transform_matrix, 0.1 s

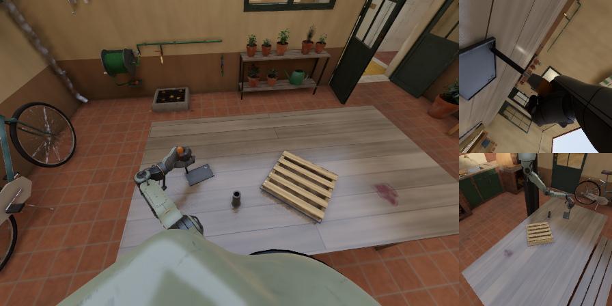R 308 590 159, 87 -49 -5, 48 87 -5, 0, tips 44 76 123, 27 49 77, 7 48 77, -13 45 71. Base. Head 50 50. Camera 80 59 845, 41 49 -77, 76 -64 0
matrix: -0.068 0.485 0.872 0.308 -0.017 0.873 -0.487 0.590 -0.998 -0.048 -0.051 0.159; gripper: 0.000; thumb: 0.044 0.076 0.123; index: 0.027 0.049 0.077; middle: 0.007 0.048 0.077; ring: -0.013 0.045 0.071
base: 0.000 0.000 0.000
head: 0.871 0.872

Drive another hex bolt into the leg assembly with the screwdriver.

matrix: -0.074 0.484 0.872 0.308 -0.013 0.874 -0.486 0.590 -0.997 -0.047 -0.058 0.164; thumb: 0.043 0.078 0.122; index: 0.027 0.056 0.070; middle: 0.007 0.055 0.072; ring: -0.014 0.047 0.068
head: 0.868 0.873
